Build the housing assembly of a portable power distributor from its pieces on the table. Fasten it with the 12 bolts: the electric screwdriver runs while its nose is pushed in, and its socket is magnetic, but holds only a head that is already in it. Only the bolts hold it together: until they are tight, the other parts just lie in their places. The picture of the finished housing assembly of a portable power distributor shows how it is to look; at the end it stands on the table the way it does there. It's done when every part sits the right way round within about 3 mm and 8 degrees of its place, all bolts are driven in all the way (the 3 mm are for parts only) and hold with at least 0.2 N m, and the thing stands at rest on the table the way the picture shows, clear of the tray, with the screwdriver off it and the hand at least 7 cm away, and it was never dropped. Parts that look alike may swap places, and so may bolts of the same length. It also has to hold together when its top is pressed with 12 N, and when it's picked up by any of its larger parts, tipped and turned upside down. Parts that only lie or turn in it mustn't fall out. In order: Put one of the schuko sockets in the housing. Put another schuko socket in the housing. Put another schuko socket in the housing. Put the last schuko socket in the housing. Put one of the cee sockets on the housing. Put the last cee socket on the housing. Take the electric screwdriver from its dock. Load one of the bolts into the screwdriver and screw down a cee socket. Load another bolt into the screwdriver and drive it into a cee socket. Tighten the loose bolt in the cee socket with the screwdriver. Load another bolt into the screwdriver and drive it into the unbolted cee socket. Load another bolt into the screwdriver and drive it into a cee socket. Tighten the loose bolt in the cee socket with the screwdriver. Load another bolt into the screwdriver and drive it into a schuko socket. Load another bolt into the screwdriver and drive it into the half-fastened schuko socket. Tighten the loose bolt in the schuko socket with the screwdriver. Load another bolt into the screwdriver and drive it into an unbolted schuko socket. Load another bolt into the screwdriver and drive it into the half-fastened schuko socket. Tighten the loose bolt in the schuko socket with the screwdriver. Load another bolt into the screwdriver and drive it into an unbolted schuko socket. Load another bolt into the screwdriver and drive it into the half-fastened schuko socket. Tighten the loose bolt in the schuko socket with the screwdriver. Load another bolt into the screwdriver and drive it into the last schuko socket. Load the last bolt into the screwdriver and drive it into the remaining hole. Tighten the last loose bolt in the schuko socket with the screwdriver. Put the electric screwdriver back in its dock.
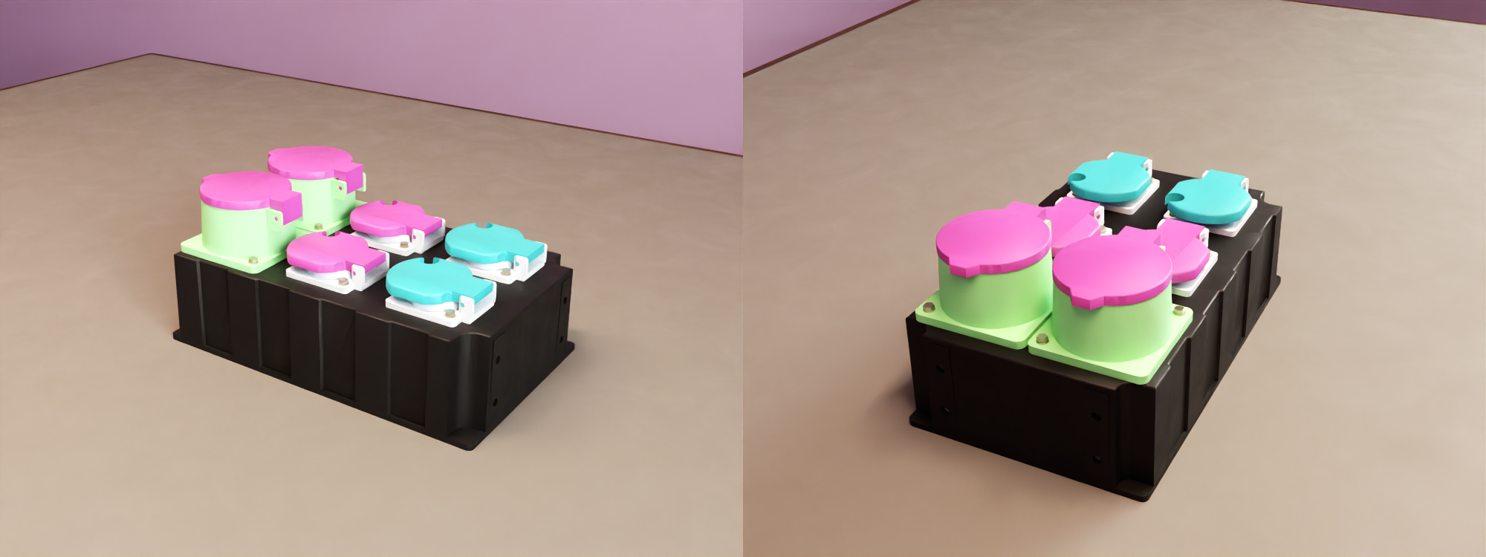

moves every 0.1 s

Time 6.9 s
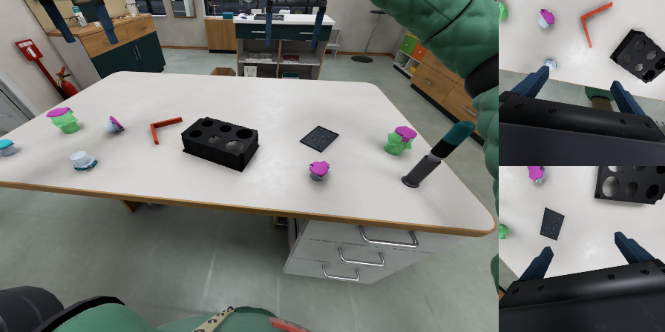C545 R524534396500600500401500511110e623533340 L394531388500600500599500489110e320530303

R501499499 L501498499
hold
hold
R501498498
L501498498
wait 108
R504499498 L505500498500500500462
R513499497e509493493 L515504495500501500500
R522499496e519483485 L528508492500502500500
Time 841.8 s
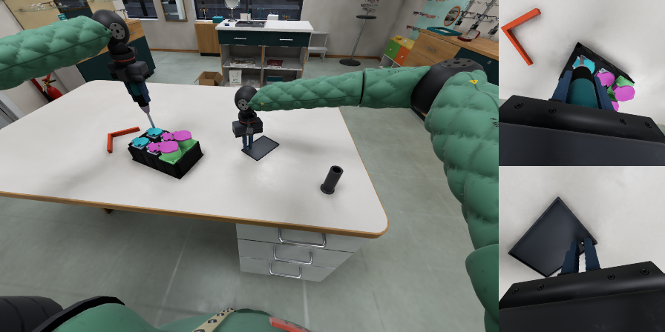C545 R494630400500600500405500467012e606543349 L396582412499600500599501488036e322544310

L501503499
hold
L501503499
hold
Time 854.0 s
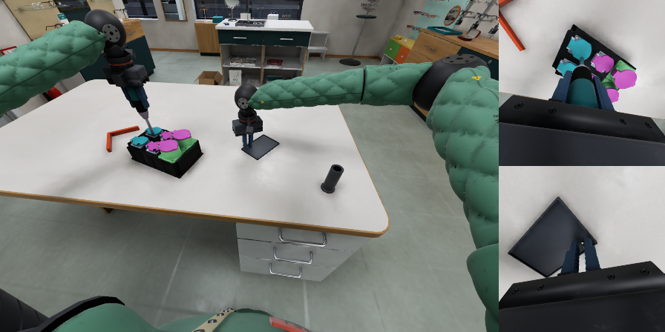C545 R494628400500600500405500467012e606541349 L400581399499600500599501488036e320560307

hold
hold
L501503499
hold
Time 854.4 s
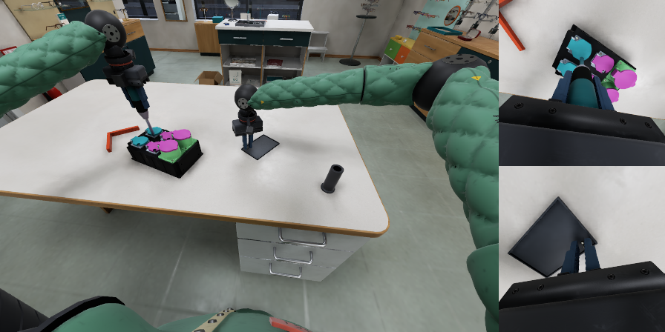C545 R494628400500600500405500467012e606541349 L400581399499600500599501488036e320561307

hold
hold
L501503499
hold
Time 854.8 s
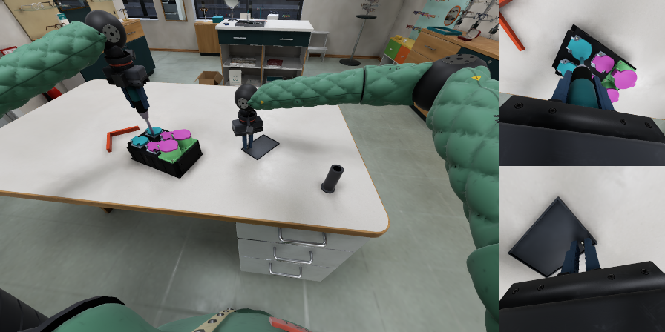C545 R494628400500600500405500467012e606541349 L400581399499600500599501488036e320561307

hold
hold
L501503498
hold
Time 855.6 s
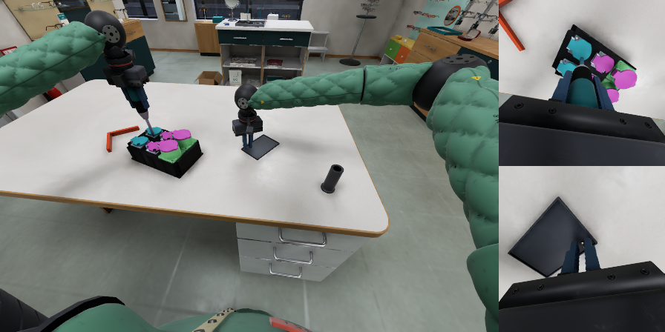C545 R494628400500600500405500467012e606541349 L400581399499600501599501488036e320561307

hold
hold
hold
hold
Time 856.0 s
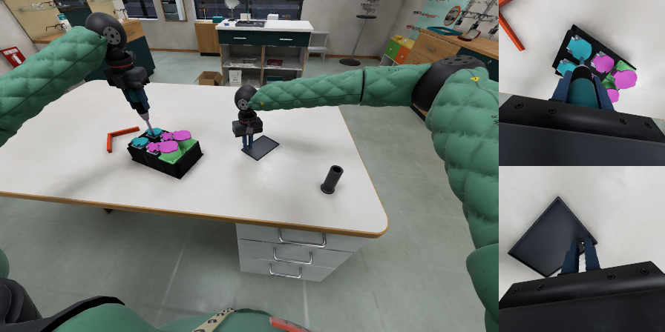C546 R494629400500600500405500467012e606542349 L400582398500600501599501488036e323572309

hold
hold
hold
L501503499
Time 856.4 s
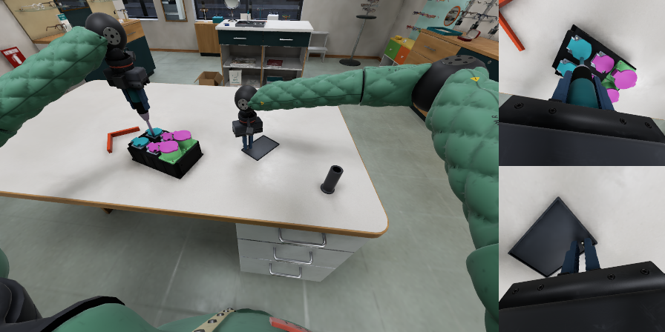C545 R494629400500600500405500467012e606542349 L400582399499600501599501488036e323572309

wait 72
R501499499
R501501500
R501503500
R501503500
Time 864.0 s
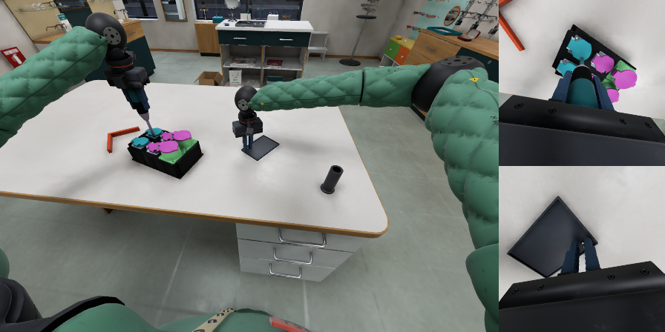C545 R494630400500600500405500467012e605542349 L400582399499600501599501488036e323572309

R501503499
R501502499
hold
R501499499500500500496
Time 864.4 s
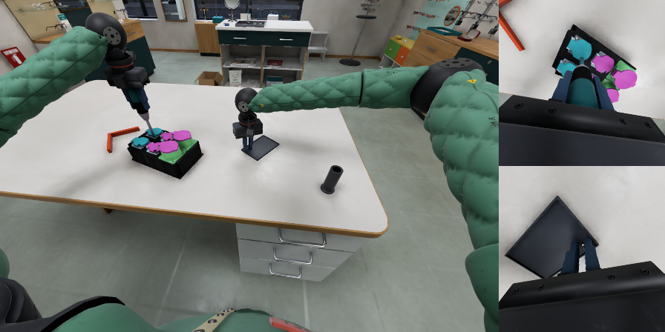C545 R494631400500600500405500467012e605543349 L400582399499600501599501488036e323572309

hold
hold
R500499499500500500497
hold
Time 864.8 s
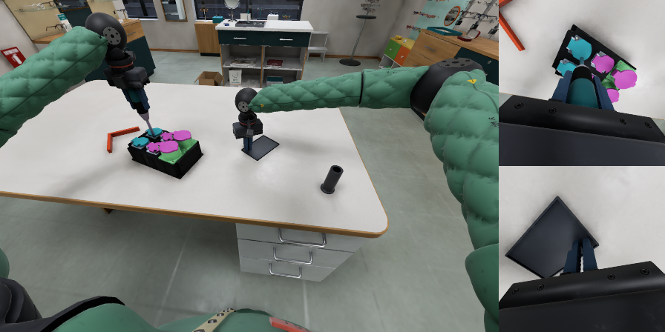C545 R494631400501600500405500467006e605543349 L400582399499600501599501488036e323572309

hold
R501499499500500500504
R503499499
R505499498
R506499498
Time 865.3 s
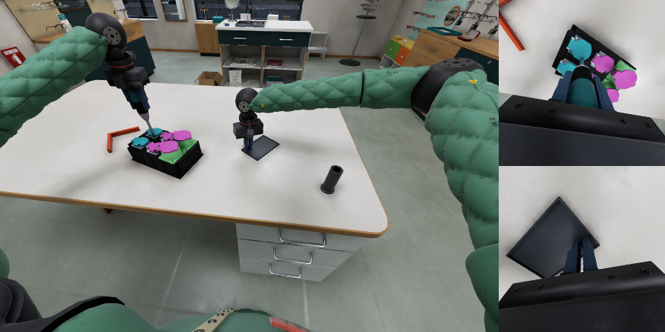C545 R495631400501600500405500467006e606543349 L400582399499600501599501488036e323572310

R507499498
R507499498
R507499497500500500514
R505499498500500500505
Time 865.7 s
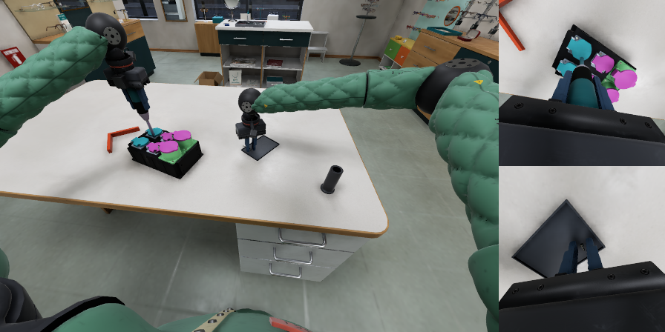C545 R497632399501600500405500467020e608543348 L400582399499600501599501488036e323572310

R503498499500500500494
R501498499500500500497
hold
R500499501
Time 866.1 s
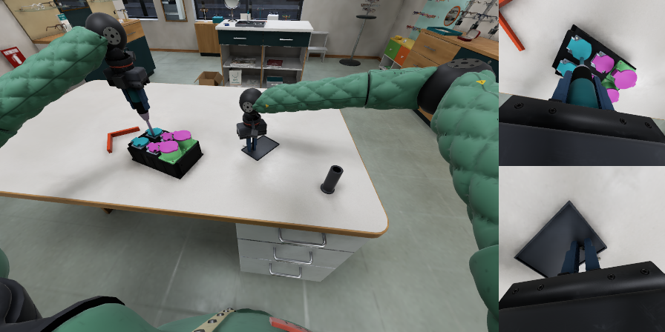C545 R498631399501600500405500467011e609543348 L400582399499600501599501488036e323572309

R499499503
R498499505
R498498505
R499499504
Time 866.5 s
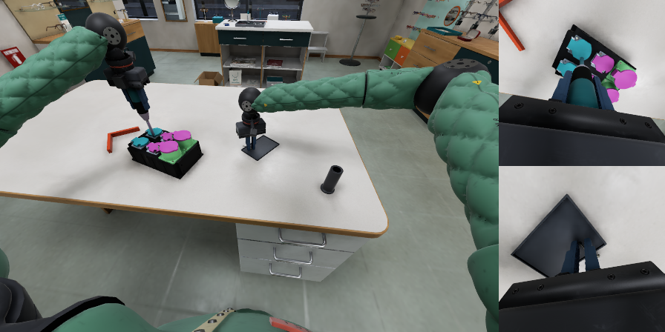C545 R497631401501600499405500467011e607543349 L400582399499600501599501488036e323572309

R500500502
R501501500
R501500499
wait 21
R500499500
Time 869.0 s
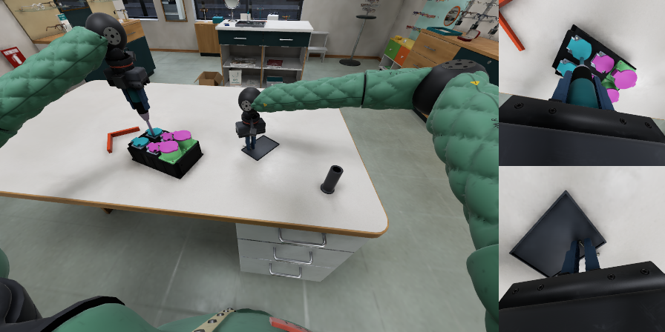C545 R497632402500600500405500467011e607544349 L400582399499600501599501488036e323572310

R499498501
R498498502
hold
hold
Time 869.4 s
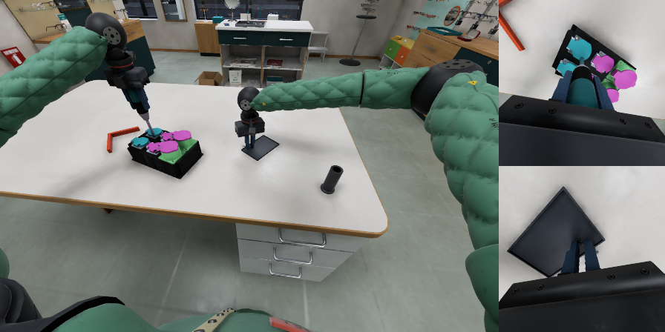C545 R496632403501600500405500467011e606544349 L400582399499600501599501488036e323572309

R501500499
R501501499
hold
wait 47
R501496499500497500500
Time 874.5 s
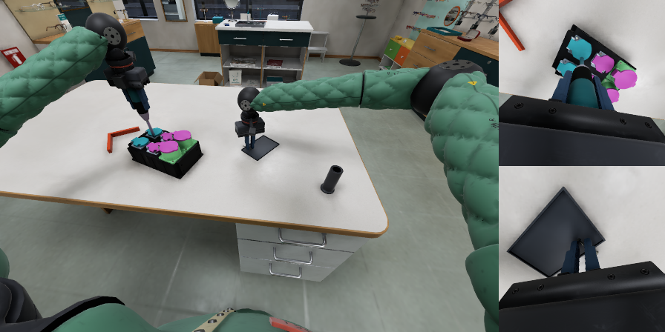C545 R496632403500600500405500467011e606544349 L400582399499600501599501488036e323572310

R501490499500493500500
R500486499500487500500
R500488499500481500500
R500493499500479500500
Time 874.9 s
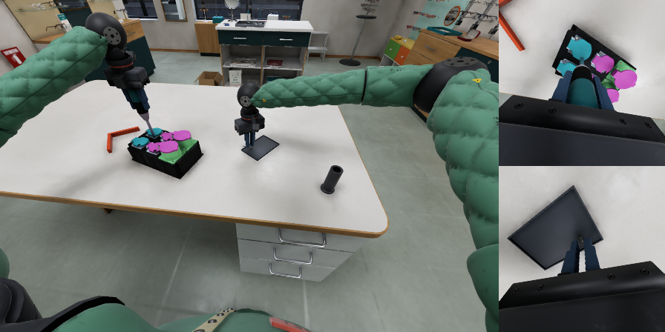C545 R496628403500600500413500451011e607543349 L400582399499600501599501488036e323572309

R500499499500480500500
R500504499500487500500
R500506499500494500500
R500504499500498500500
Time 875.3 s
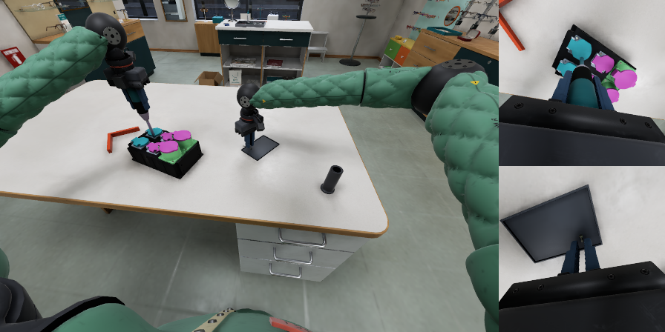C545 R496629403501600499425500434011e606544349 L400582399499600501599501488036e323572309

hold
hold
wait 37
R500501500
R500503500
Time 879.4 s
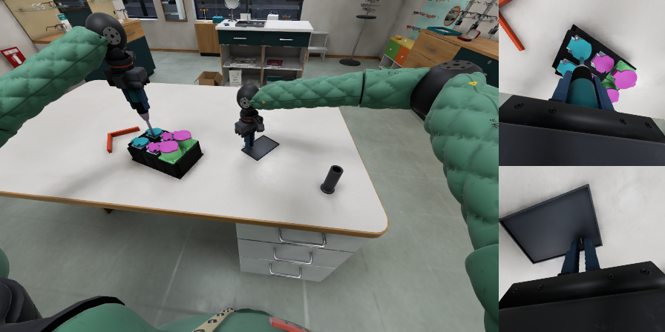C545 R496630403501600499425500434011e606545349 L400582399499600501599501488036e323572309

R500504499
R501503499
R501503499
hold
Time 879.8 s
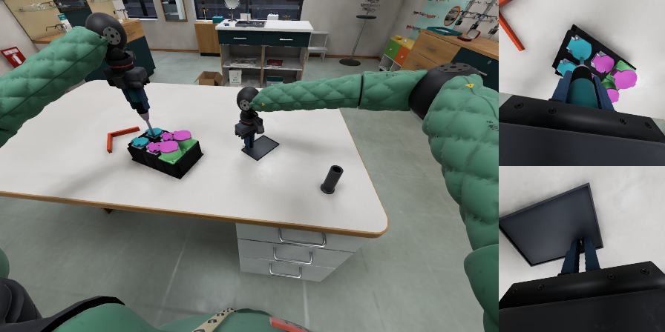C545 R496632403501600499425500434011e606546349 L400582399499600501599501488036e323572309

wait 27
R500500499500500500497
hold
R500500499500500500497
R501500499500500500497
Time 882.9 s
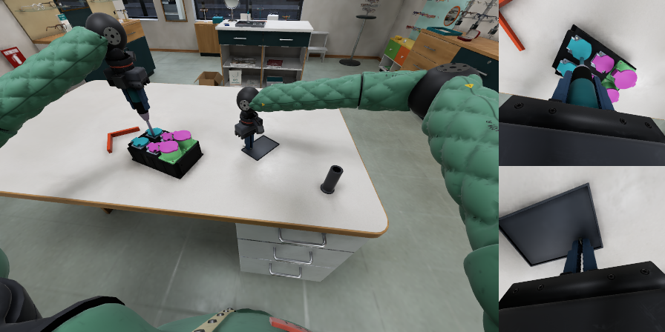C545 R496632403501600499425500434006e606546349 L400582399499600501599501488036e323572310

R501500499501500500497
hold
L502502499
R501492499500503502500 L502490499e501491504
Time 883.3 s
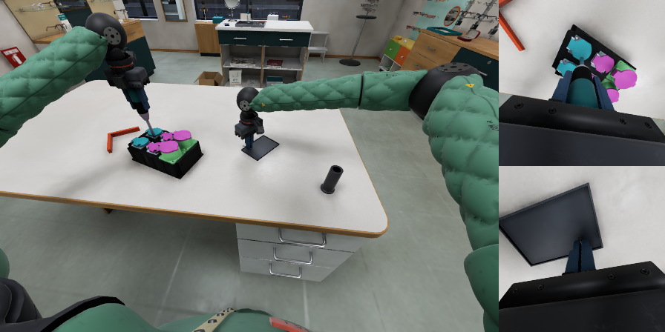C545 R496632403501600500425501434002e606545349 L400582399499600501599501488036e323572310

R500484499500507504500 L504476499e501478506
R499478500501513508500 L511466499e504473511
R498478499501519511500 L520462500e508471517
R498481500501524514500e517507493 L532467503e514471523
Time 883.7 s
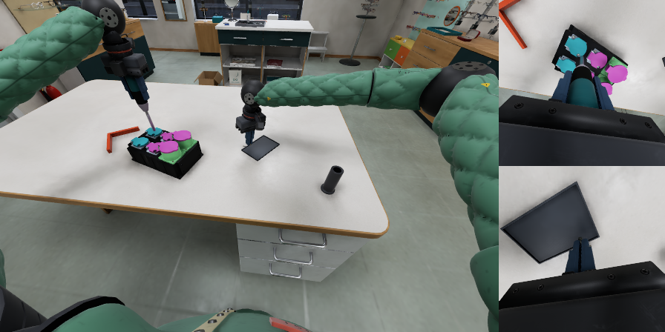C546 R495624403491600502414493449002e612544346 L404571399499600500599501488036e324560313

R497483502500526515500 L542474506e519468527
R496483503499526517500e518509492 L548480506e522465529
R496488501497526517500 L549487505e524471529
R497486502496526518500e519521490 L551487506e528475531
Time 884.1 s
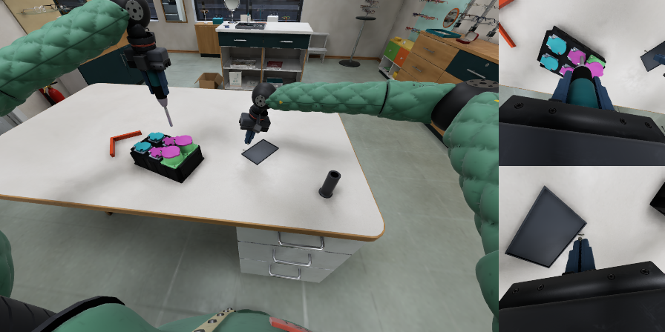C546 R493625404470595507405471484002e621553342 L423571401499600500599501488036e332554323

R496484502495526518500 L551486507e532481532
R497486501493525518500e517523490 L550485507e533479530
R497481502492524519500 L550482507e535477529
R497481501491522519500 L550482506
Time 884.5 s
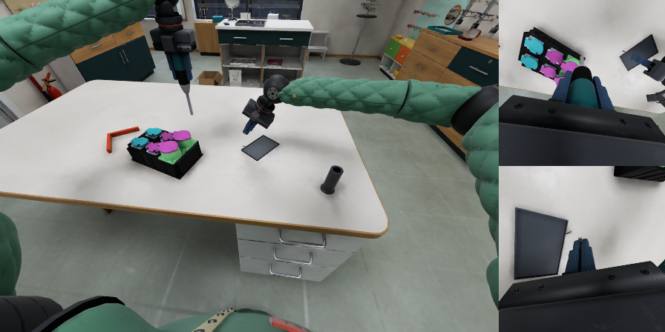C546 R491613405452587513415450519002e630553336 L441560404499600500599501488036e345537335

R497482501490522520500e513518491 L550484505e538483529
R497483502488521520500 L551485506e539475526
R497483502487520521500 L549485506
R497483501486519521500 L547486505e540488524
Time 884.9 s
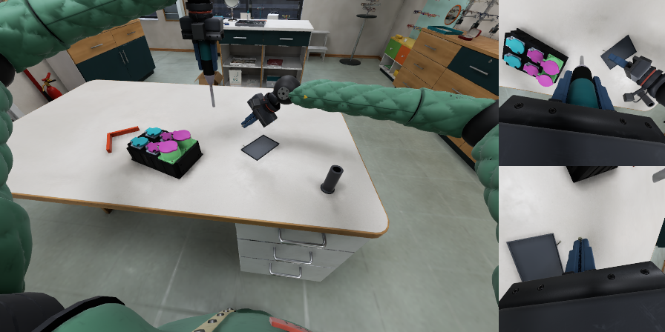C546 R489604406432571519448435555002e636558332 L465552408499600500599501488036e360527346

R498484502485518521500 L542488504
R498482502484517521500 L533492503
R498482501483516522500 L524497502
R498482500483514522500 L512501500
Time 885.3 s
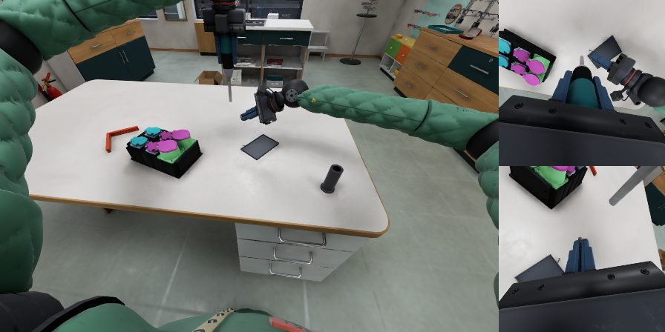C546 R488597407418552524485441579002e641566328 L479549410499600500599501488036e371523352

R497482501482512522500e503526493 L505501499
R496484501481511522500 L501500499
R496485502481510522500
R493490502480508522500
